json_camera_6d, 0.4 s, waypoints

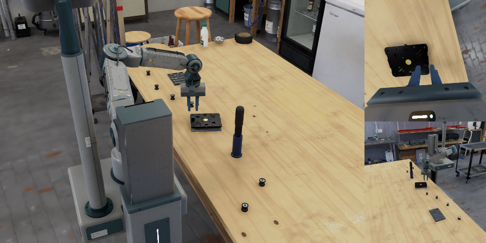R 50 -63 1790, 2 84 54, -100 3 -1, 24. Base. Camera 1006, -1 -84 -54
{"arm": {"position": [0.050, -0.063, 1.790], "rotation": [0.028, 0.539, -0.842, -0.999, 0.033, -0.012], "gripper": 0.024}, "base": [0.000, 0.000, 0.000]}

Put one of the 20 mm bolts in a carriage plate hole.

{"arm": {"position": [0.051, -0.061, 1.787], "rotation": [0.028, 0.539, -0.842, -0.999, 0.033, -0.012], "gripper": 0.024}, "base": [0.002, 0.000, 0.000]}
